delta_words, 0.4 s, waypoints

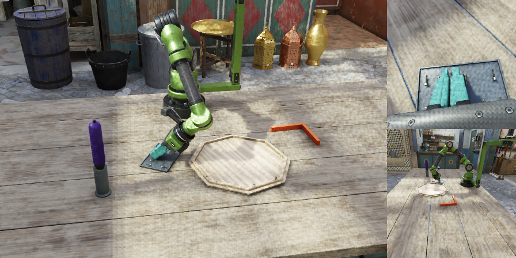R -118 745 1136, -68 71 20, 28 0 96, 6. Camera 1527, 0 50 87, 100 -1 0

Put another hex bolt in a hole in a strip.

R left 1 up 7 ccw 1 close 6
